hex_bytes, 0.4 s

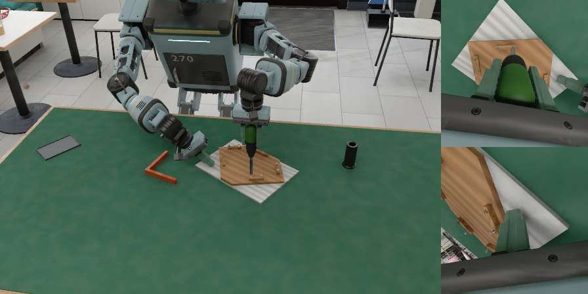R -70 971 1249, 65 76 -3, -76 65 3, 0. L 70 812 1150, -2 100 -10, -97 1 23, 36. Base. Camera 1752, -2 59 81, 100 4 0

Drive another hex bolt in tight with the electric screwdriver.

800800800800800800FFF7BE6DB7E07FC80D747CB4800800800
